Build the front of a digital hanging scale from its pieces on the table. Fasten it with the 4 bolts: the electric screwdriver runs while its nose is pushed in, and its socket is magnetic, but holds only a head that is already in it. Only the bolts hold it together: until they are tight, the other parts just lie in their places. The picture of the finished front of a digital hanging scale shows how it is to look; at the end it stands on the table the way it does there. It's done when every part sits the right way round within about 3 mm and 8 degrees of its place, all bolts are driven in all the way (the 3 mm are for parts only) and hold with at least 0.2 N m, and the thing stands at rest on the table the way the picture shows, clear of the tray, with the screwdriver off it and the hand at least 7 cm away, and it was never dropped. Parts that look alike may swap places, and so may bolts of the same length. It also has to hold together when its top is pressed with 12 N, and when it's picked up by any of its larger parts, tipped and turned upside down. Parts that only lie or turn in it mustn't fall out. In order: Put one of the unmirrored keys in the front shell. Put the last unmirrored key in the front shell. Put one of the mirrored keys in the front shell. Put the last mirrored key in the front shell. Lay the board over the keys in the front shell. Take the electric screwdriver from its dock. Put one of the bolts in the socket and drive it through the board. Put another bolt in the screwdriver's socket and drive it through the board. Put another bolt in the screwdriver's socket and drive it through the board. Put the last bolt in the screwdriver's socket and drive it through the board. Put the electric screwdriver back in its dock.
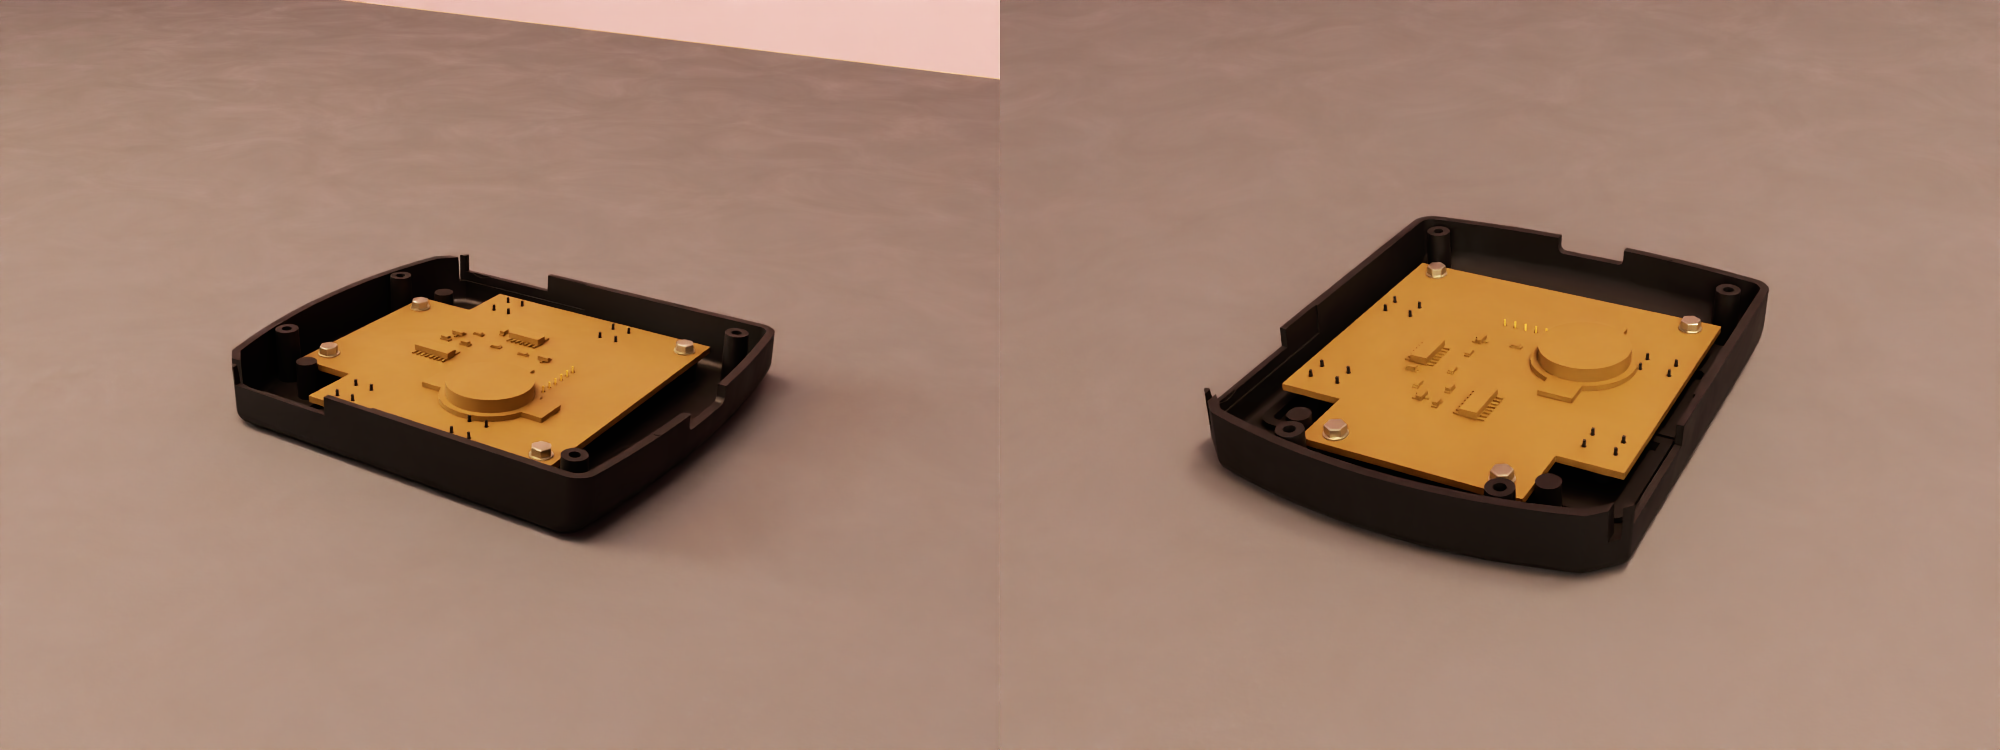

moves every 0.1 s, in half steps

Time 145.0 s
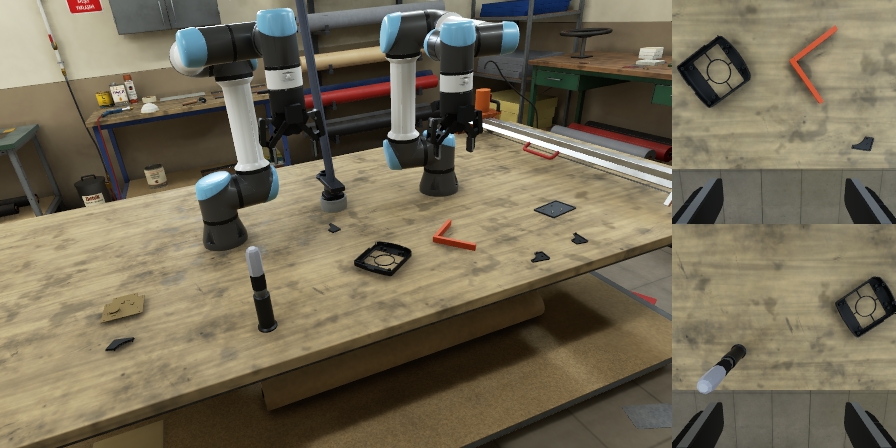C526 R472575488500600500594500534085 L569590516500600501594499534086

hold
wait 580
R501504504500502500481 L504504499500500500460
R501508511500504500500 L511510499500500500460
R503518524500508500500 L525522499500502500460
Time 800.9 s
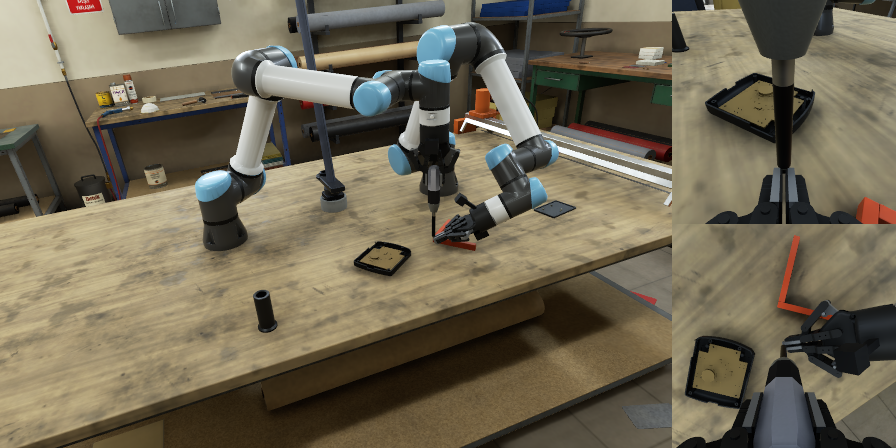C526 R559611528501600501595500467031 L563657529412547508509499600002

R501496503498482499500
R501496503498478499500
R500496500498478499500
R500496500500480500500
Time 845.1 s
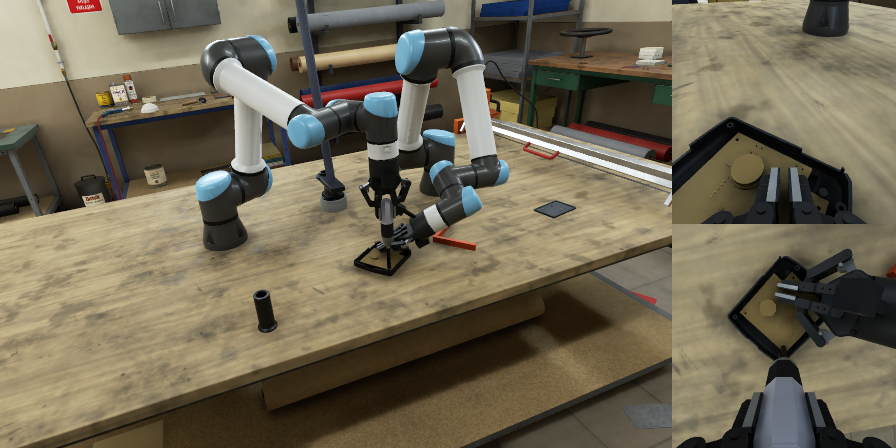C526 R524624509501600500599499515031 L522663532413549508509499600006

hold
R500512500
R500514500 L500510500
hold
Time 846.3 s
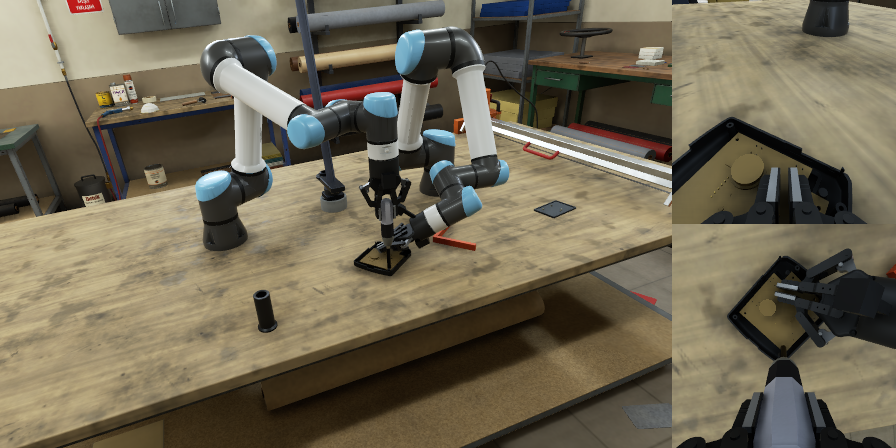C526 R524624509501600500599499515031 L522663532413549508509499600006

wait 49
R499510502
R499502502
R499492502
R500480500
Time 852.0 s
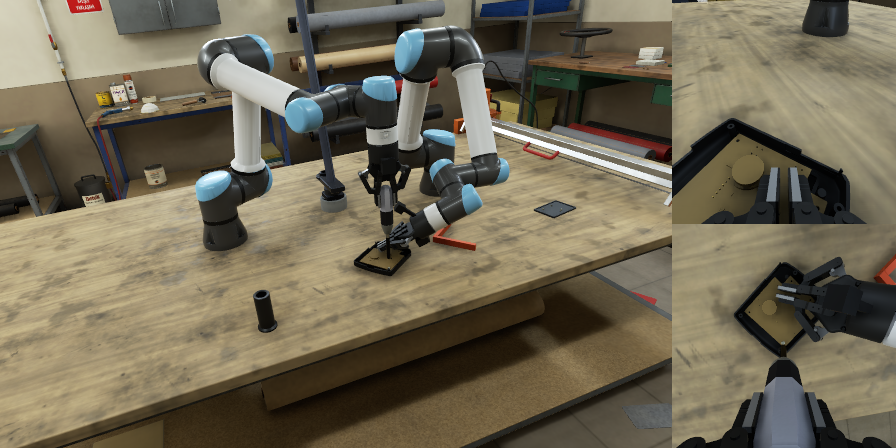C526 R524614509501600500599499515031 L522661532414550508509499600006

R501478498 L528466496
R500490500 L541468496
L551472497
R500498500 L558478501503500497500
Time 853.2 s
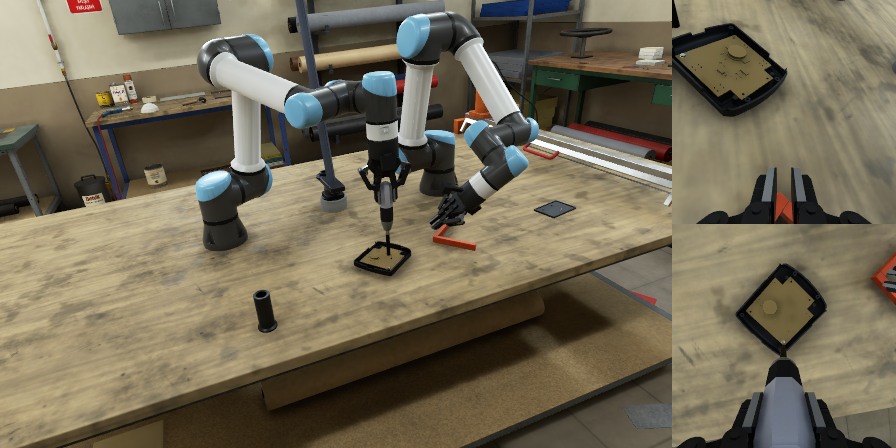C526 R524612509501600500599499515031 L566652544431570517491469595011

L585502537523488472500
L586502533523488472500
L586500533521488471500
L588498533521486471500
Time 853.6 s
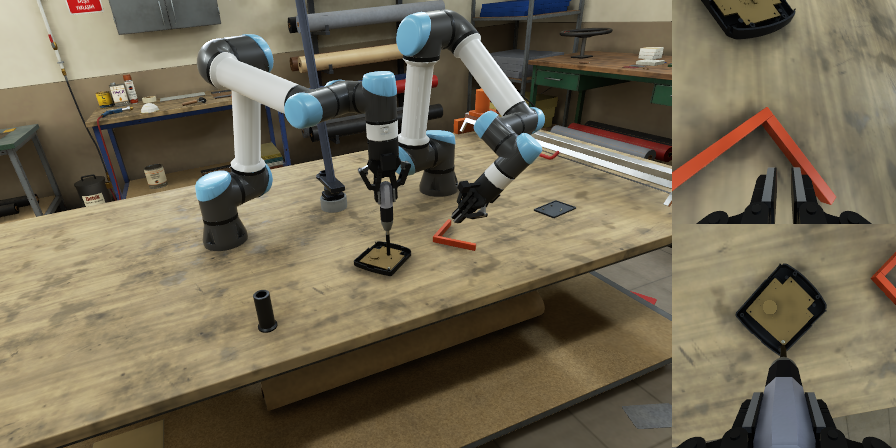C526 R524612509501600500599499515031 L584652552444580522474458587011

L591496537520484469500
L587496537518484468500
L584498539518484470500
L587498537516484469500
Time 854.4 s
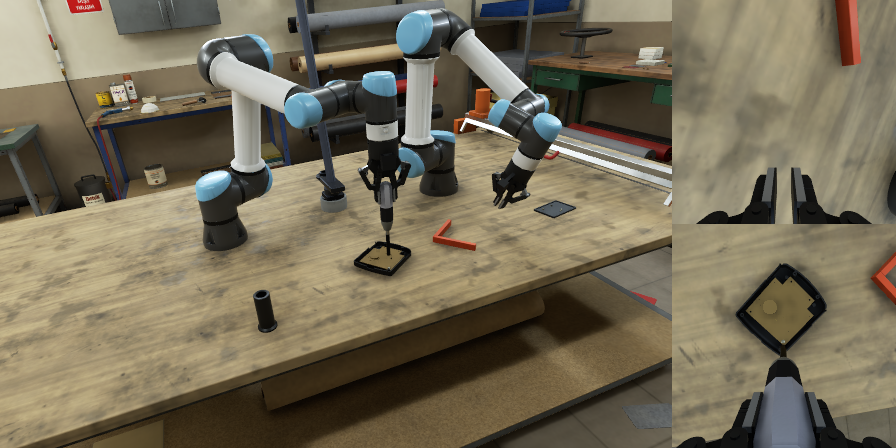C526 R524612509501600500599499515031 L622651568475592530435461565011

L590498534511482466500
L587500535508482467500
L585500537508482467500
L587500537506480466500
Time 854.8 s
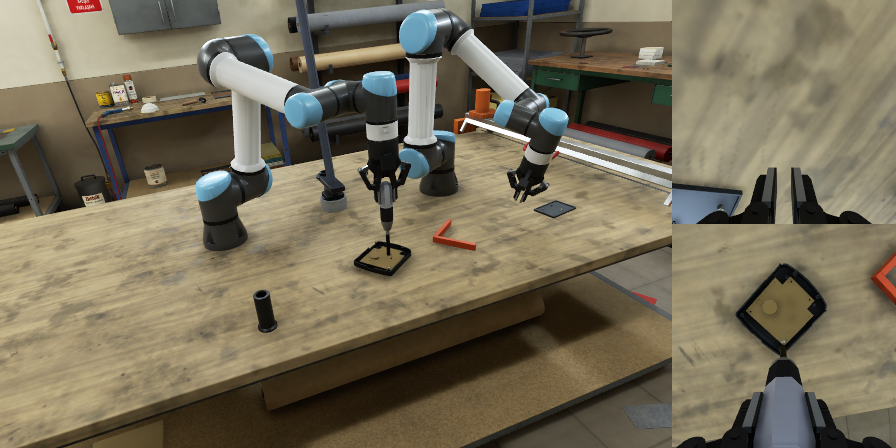C526 R524612509501600500599499515031 L638651575489594533421472554011

L587500535504480466500
L587502535504482466500
L580504533504484468500
L567506527500486473500
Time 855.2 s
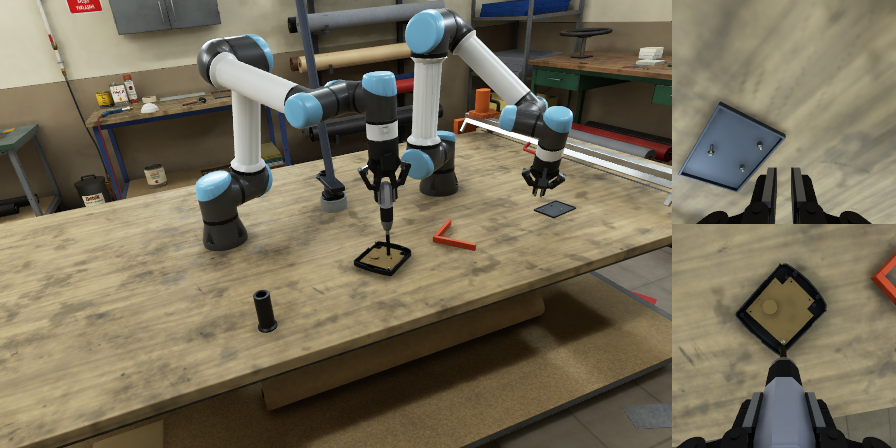C526 R524612509501600500599499515031 L656651582506593535410490542011

L548510521500488479500
L527518513
L511520504
hold
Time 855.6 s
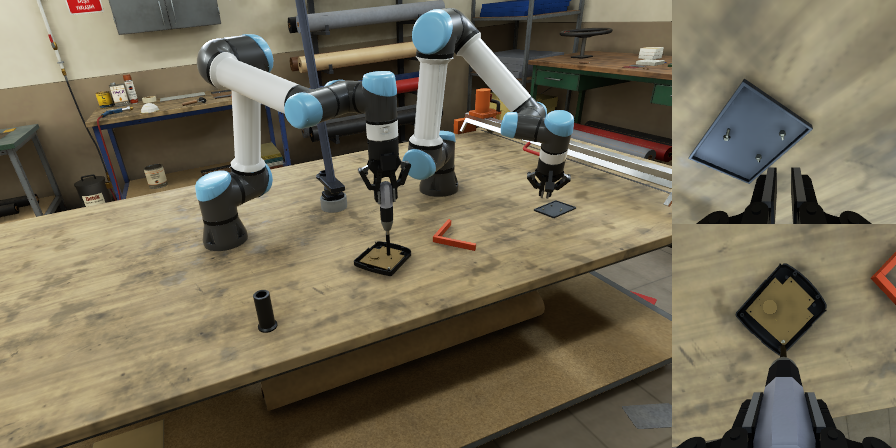C526 R524612509501600500599499515031 L663654585512593536407498537011

hold
L500500500
L500500500501500498500
hold
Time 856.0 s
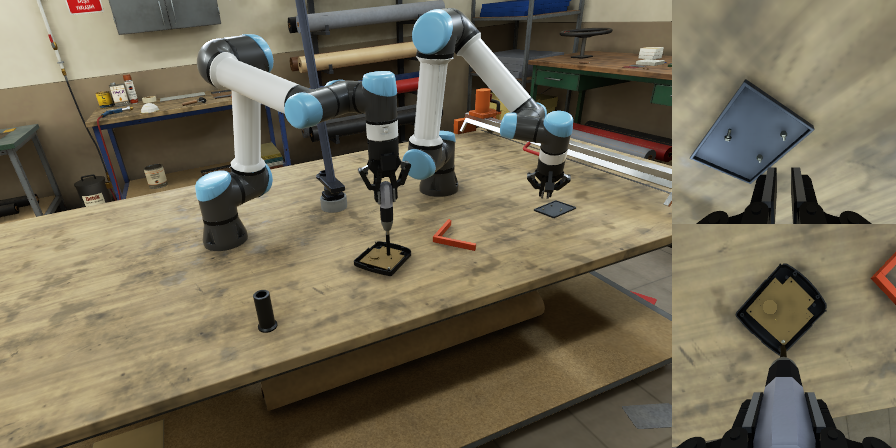C526 R524612509501600500599499515031 L663654585513592536407499537011

hold
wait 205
L500504500
L500510500
L500520500500498500500
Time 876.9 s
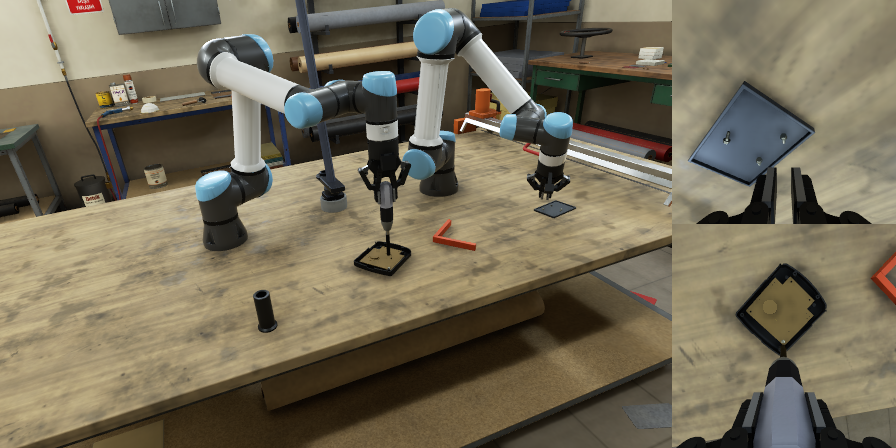C526 R524612509501600500599499515031 L663655585513592536407499537011

L500530500500496500500
L500534500500496500500
L502528501
L502520501
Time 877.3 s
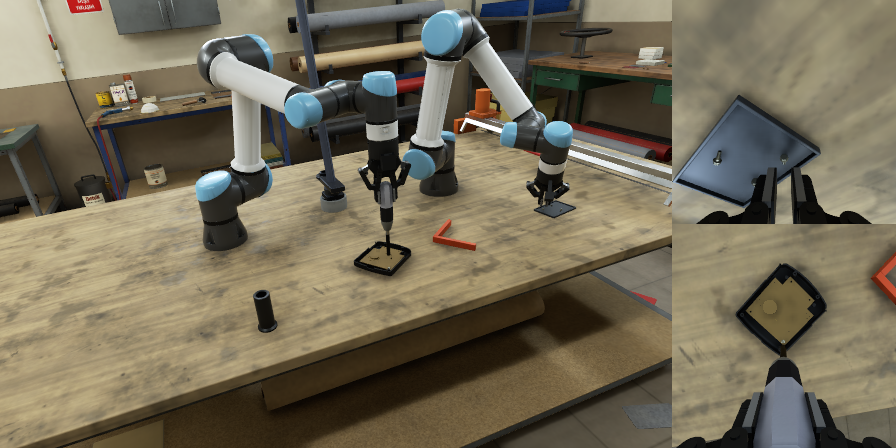C526 R524612509501600500599499515031 L664662585512592536406499535011

L500514500
L500510500
hold
L500502500
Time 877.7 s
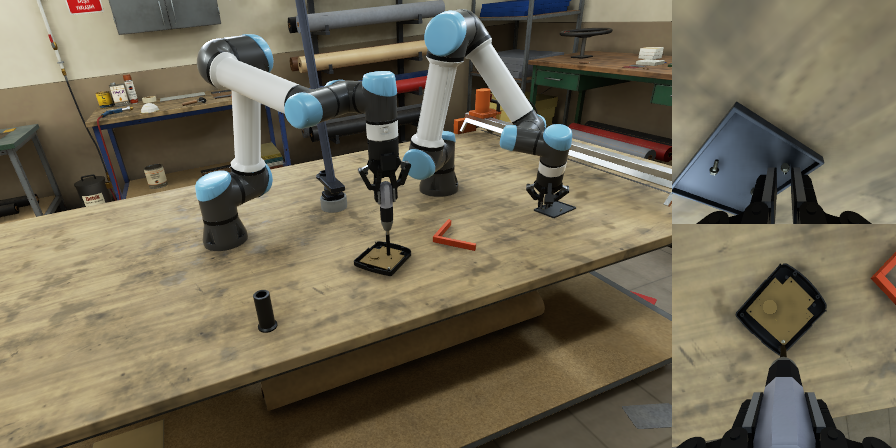C526 R524612509501600500599499515031 L664664585513592536406499535011

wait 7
L498500499
L498502499
L498502499
hold
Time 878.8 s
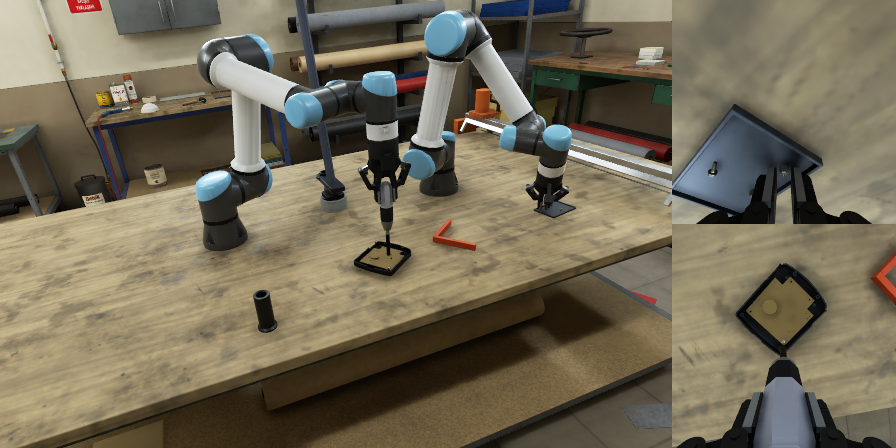C526 R524612509501600500599499515031 L663664585513592536406499535011

hold
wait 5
L500500500500500500496
hold
hold
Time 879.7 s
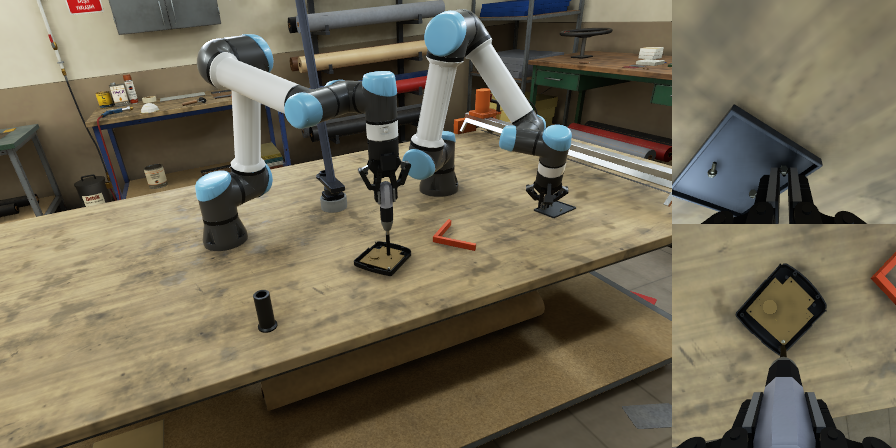C526 R524612509501600500599499515031 L663664585513592536406499535006

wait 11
L501500498
L502500492
L504500487
L505500485
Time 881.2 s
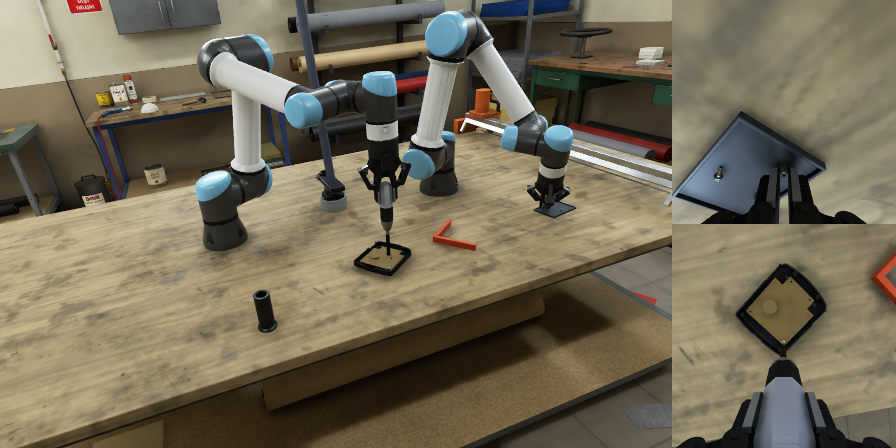C526 R524612509501600500599499515031 L664664583513592536406499535006

L504500487
L502500492
hold
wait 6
L500500500500500500505
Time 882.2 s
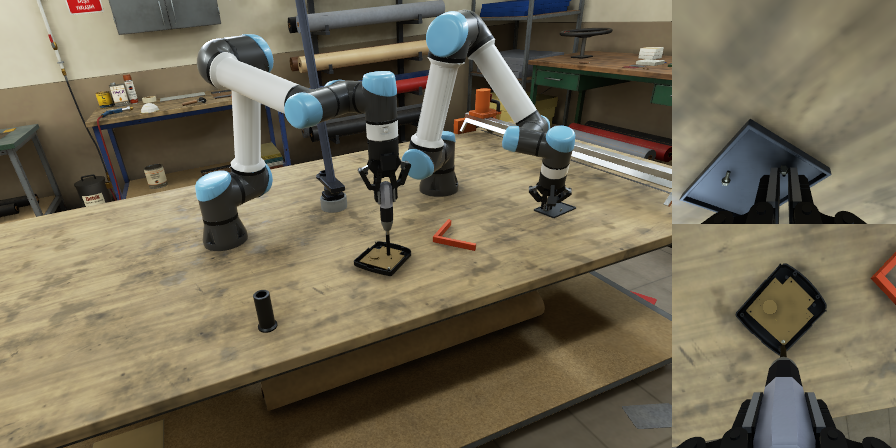C526 R524612509501600500599499515031 L664664582513592536406499535006

hold
hold
hold
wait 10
L500500500497500501500
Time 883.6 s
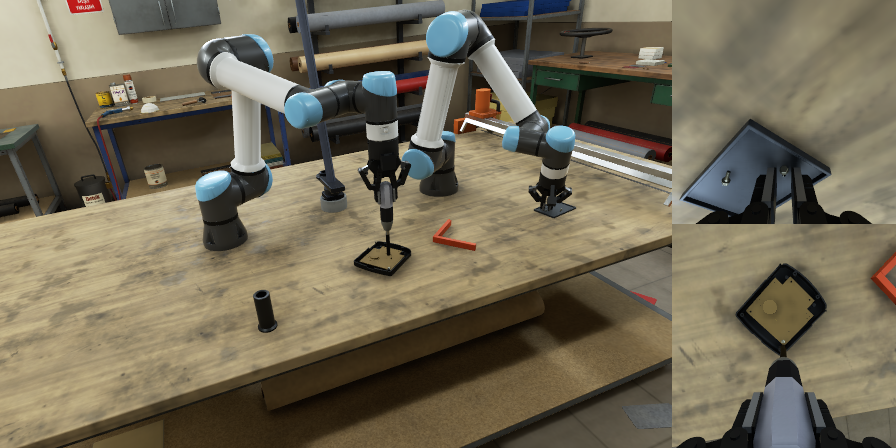C526 R524612509501600500599499515031 L664664582513592536406499535011

L500498500496500501500
L501498503491500501500
L503498505486498504500
L502500507483498507500
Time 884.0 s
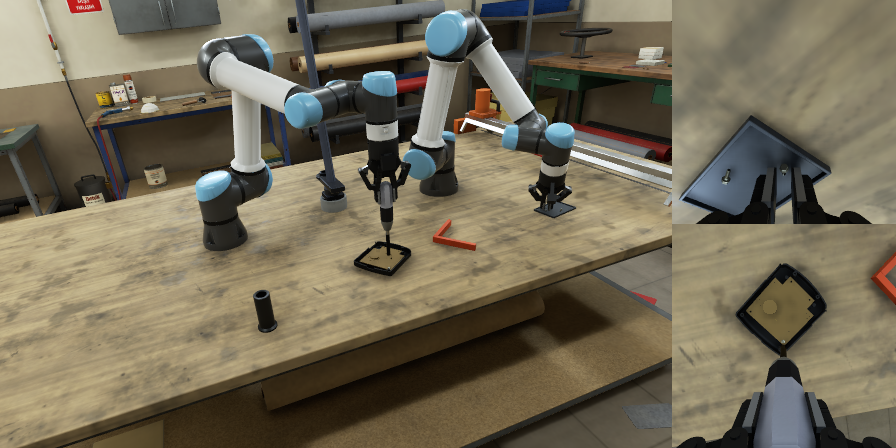C526 R524612509501600500599499515031 L664664582512594532406500535011

L501500509483500507500
L503500509484500505500
L503500505488500505500
L501500503
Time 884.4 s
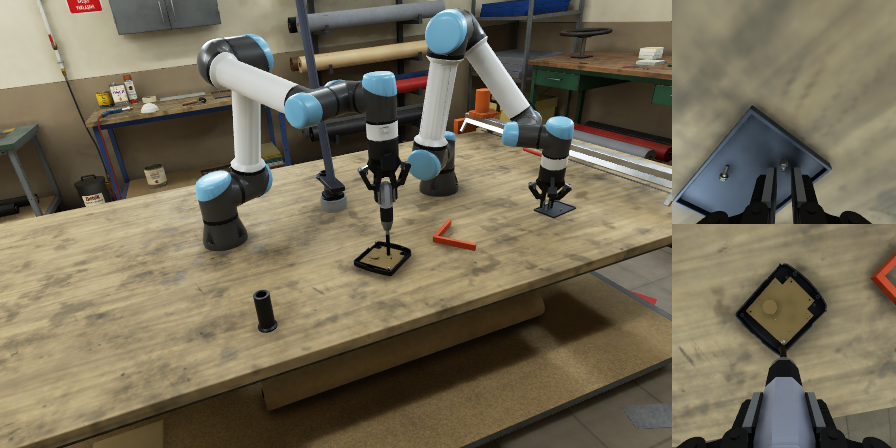C526 R524612509501600500599499515031 L665664584506598519406499534011

hold
hold
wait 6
L500502500
L501502498
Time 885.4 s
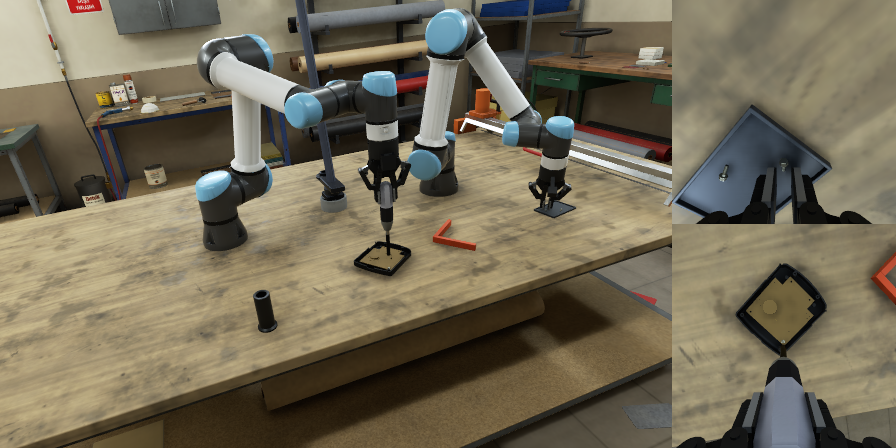C526 R524612509501600500599499515031 L665664584506598519406499534011

L501502498
hold
L500502500
hold
L500502500
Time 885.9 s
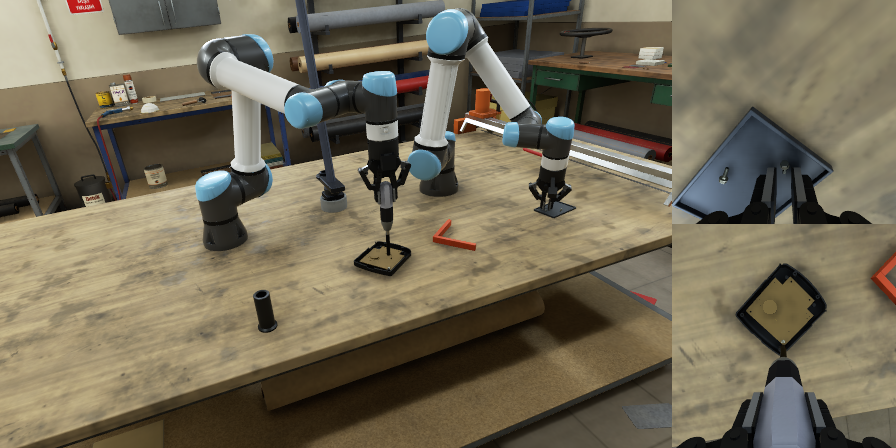C526 R524612509501600500599499515031 L665665584506598519406499534011

L500502500
hold
L500502500
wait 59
L498500499
L499498502
L501496504
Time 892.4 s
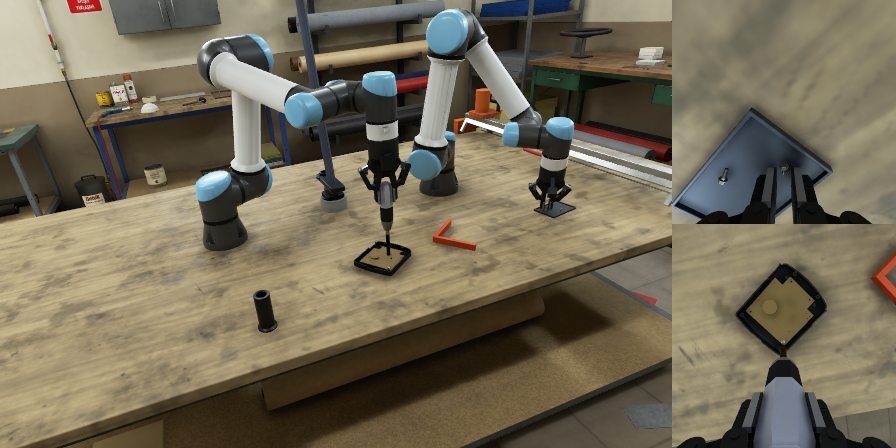C526 R524612509501600500599499515031 L665665584506598519406499534011

hold
hold
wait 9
L500502500
hold
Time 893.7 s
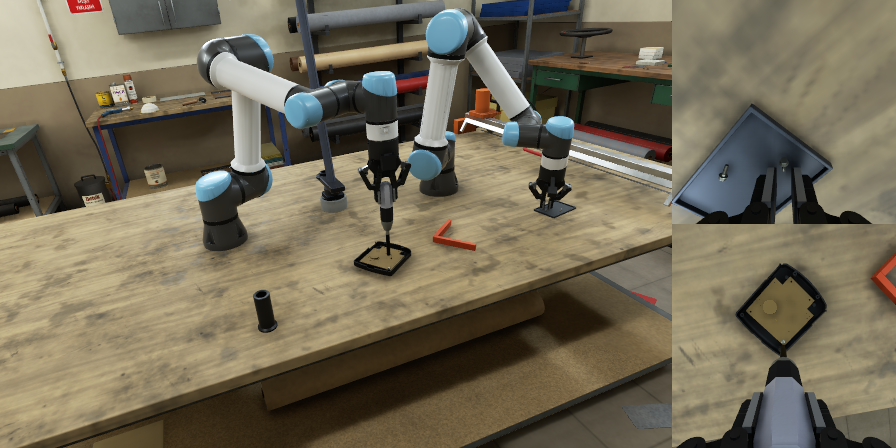C526 R524612509501600500599499515031 L665665584506598519406499534011

hold
L500502500
hold
hold
L500502500
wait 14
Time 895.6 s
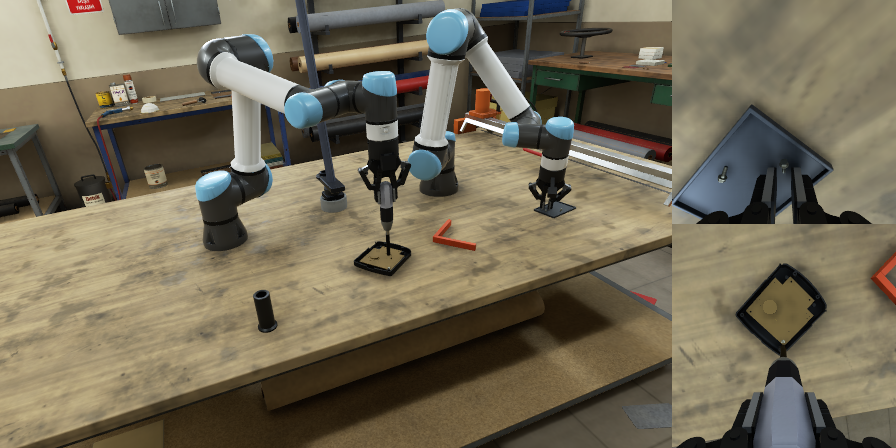C526 R524612509501600500599499515031 L665665584506598519406499534011

hold
hold
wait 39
L499502502500500500489
hold
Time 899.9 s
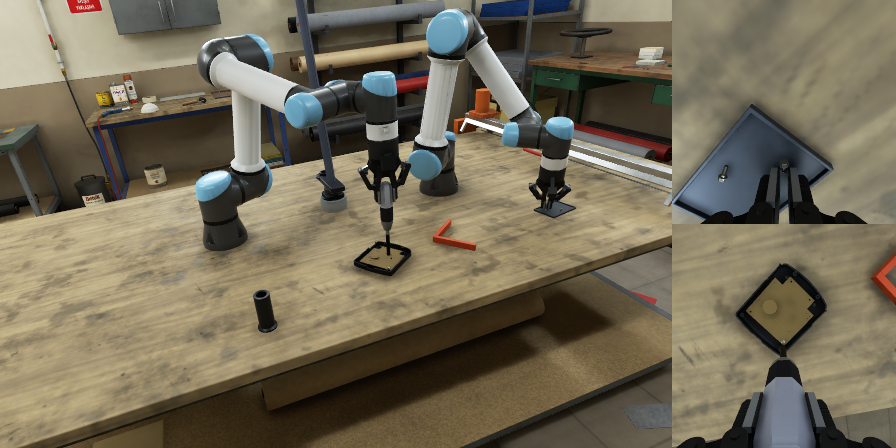C526 R524612509501600500599499515031 L665665584506598519406499534007

hold
hold
L500502500
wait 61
L500494500
L501484498
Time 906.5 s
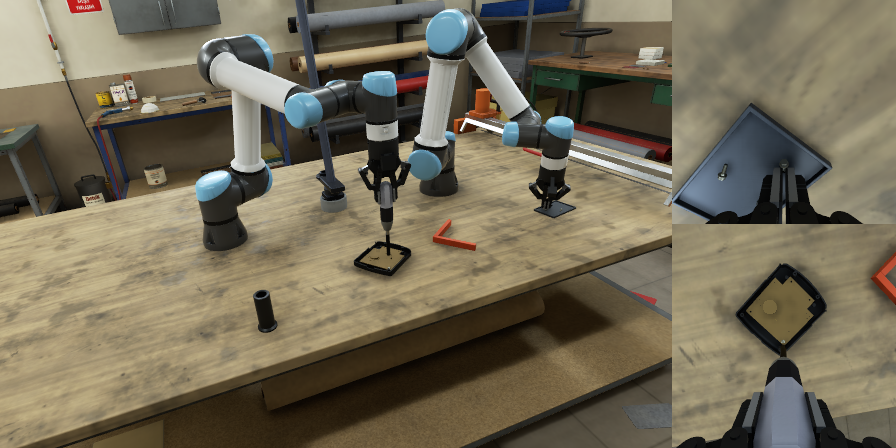C526 R524612509501600500599499515031 L665664584506598519406499534002

L497468497
L493456496499502502500
L479462485499508510500
L462476474500516521500
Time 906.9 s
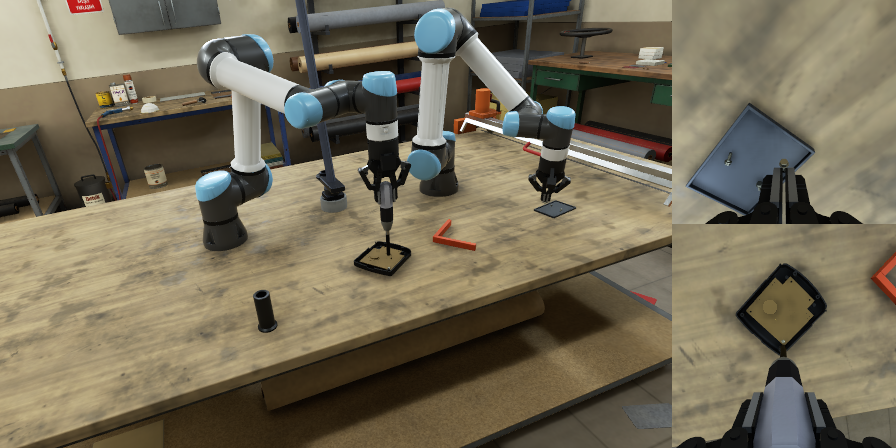C526 R524612509501600500599499515031 L662657582503598518408495538002

L445486466501522525500
L437490462499522529500
L433494458497522530500
L434494455495524530500
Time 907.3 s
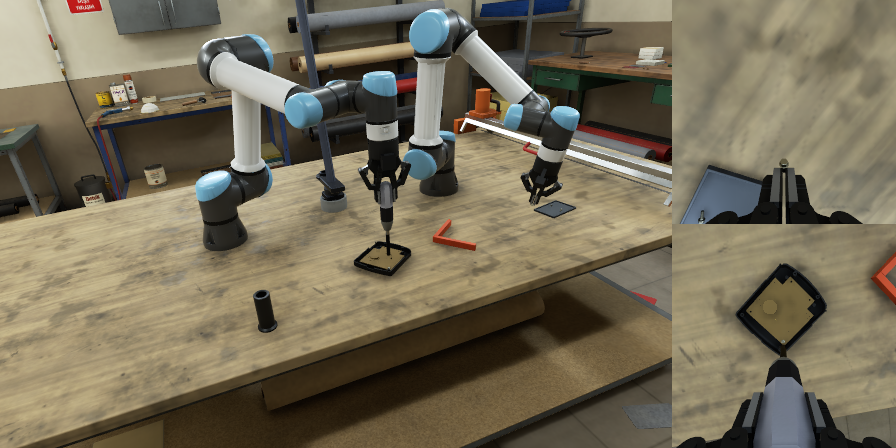C526 R524612509501600500599499515031 L648654574486597519418478553002

L436494455495524530500
L436494455495522530500
L436494457492522531500
L438494458491522531500
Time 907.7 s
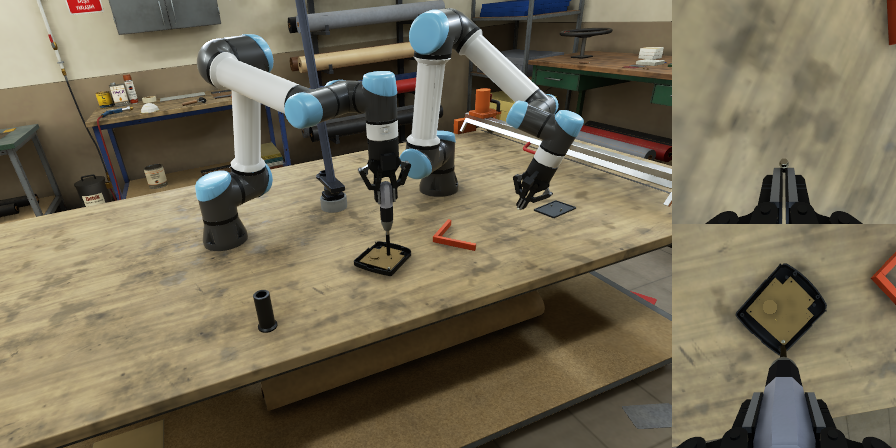C526 R524612509501600500599499515031 L636653565471594518432466566002

L436496457489522530500
L436498457487522529500
L435500459487520529500
L436502457487520529500
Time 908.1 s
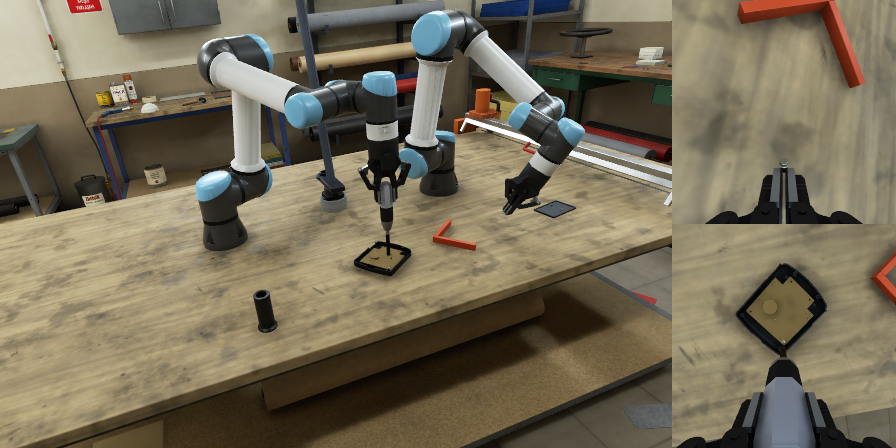C526 R524612509501600500599499515031 L622652556455588517452460578002

R506496502 L436504457485520529500
R515496507500502500500 L436504457483518528500
R531494516500504500500 L436504457483518528500
R550490522500506500500 L436504457483518528500
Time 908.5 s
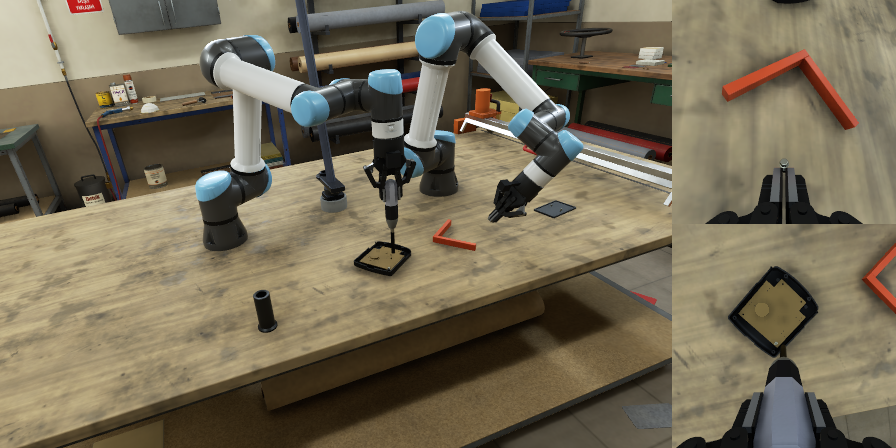C526 R529611511501600500599499513031 L607653546439578516475462589002

R566488529500510500500 L436506455480516530500
R578486532500512500500 L441506455479514529500
R584484532500512500500 L440506456479514529500
R584486532500512500500 L440508458479514529500
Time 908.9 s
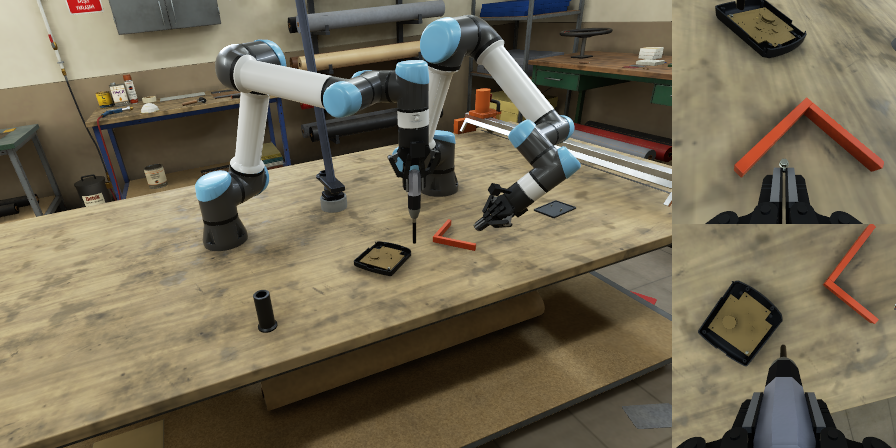C526 R544609517500600500600500505031 L595654538427568513490471595002

R575490529501510498500 L440510458477514528500
R561490525501508498500 L438510456477512528500
R543492517501506498500 L435512459477510526500
R526494510500504500500 L438512464475508526500
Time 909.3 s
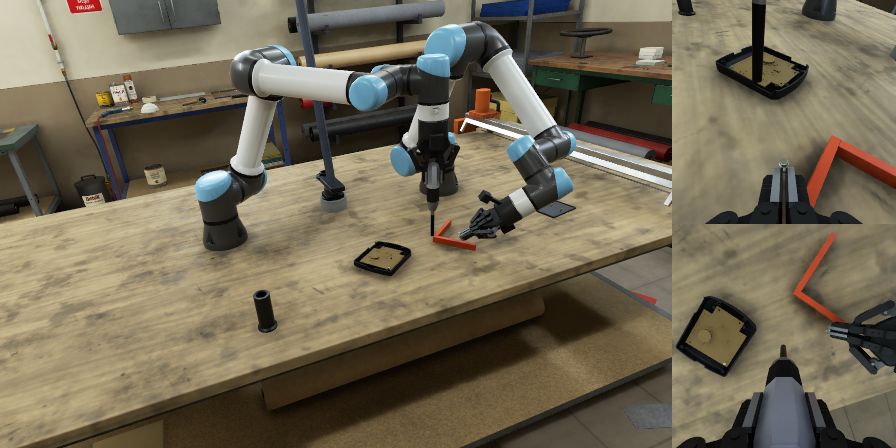C526 R558607523500600500600500498031 L580656528416552511506489599002

L440508471478506523500
R504498501 L446504479485504516500
L449504488491502508500
L447504494
